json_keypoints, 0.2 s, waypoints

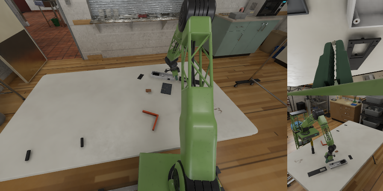R 879 -111 41, -5 -40 -91, 100 -4 -4, 6. Base. Head 2 48. Camera 19 197 747, 67 2 -74, 3 -100 0
{"arm": {"points": [885.3, -63.1, 151.1, 866.2, -110.8, 41.9, 892.2, -111.9, 40.9]}, "base": [0.0, 0.0, 0.000], "head": [0.034, 0.836]}

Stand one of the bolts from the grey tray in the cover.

{"arm": {"points": [936.3, -141.1, 165.4, 920.4, -147.9, 46.2, 940.6, -148.6, 45.3]}, "base": [0.0, -0.1, 0.000]}
